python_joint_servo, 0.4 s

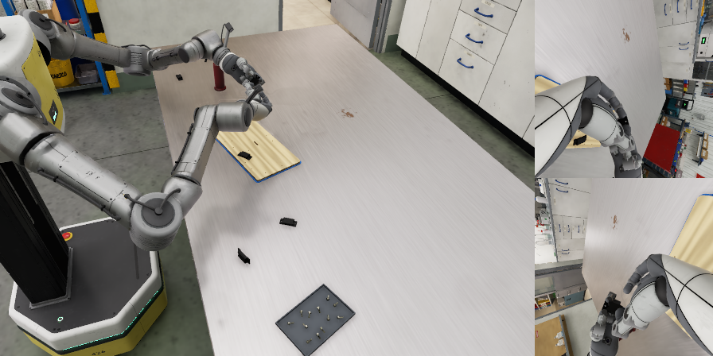R joints 45 48 -45 112 58 -33 146, 699 -35 187, 16 98 14, 65 0 -76, 17, tips 16 28 122, 18 74 123, 7 47 80, -11 43 71. L joints 44 35 -35 109 57 -46 140, 712 -2 201, 15 -98 13, -65 0 76, 4, tips 17 -37 122, 20 -65 123, 7 -49 68, -11 -47 60. Torso joints 596. Base. Camera 406 -1070 794, 22 70 -67, 95 -30 0
right.servo_j([0.786, 0.830, -0.791, 1.954, 1.015, -0.570, 2.553])
right.gripper.move(0.017)
right.move_thumb(0.016, 0.028, 0.122)
right.move_index(0.018, 0.074, 0.123)
right.move_middle(0.007, 0.047, 0.080)
right.move_ring(-0.011, 0.043, 0.071)
left.servo_j([0.762, 0.619, -0.616, 1.900, 0.997, -0.796, 2.449])
left.gripper.move(0.004)
left.move_thumb(0.017, -0.037, 0.122)
left.move_index(0.020, -0.065, 0.123)
left.move_middle(0.007, -0.049, 0.068)
left.move_ring(-0.011, -0.047, 0.060)
torso.move(0.596)
base.move(0.000, 0.000, 0.000)

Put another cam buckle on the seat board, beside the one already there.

right.servo_j([0.794, 0.756, -0.805, 1.944, 0.892, -0.598, 2.628])
right.move_thumb(0.016, 0.027, 0.122)
right.move_ring(-0.010, 0.044, 0.071)
left.servo_j([0.766, 0.624, -0.621, 1.902, 0.997, -0.793, 2.455])
left.gripper.move(0.000)
left.move_thumb(0.019, -0.051, 0.117)
left.move_index(0.022, -0.051, 0.116)
left.move_middle(0.007, -0.048, 0.068)
left.move_ring(-0.011, -0.046, 0.061)
torso.move(0.595)
